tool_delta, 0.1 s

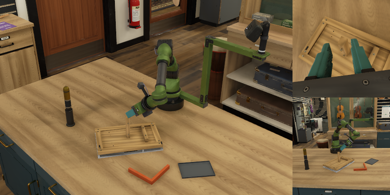R -63 863 1356, -55 67 50, 68 0 74, 36. Camera 1051, 0 50 87, 100 0 0

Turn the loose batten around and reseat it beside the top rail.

R491493506486499512494
